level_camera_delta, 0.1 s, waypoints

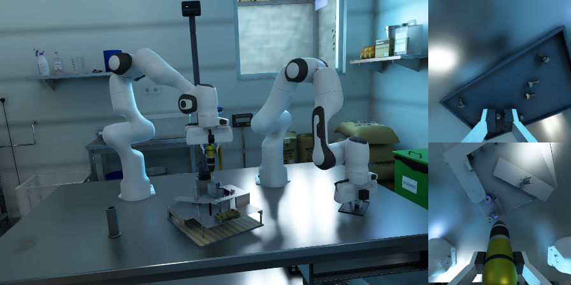R -36 308 1333, 0 100 -3, -100 -1 -10, 34. L 550 555 1221, -1 100 0, 92 0 39, 11. Camera 572, -1 20 98, 100 6 0

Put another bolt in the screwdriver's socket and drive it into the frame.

R500499500500500498490 L500500500
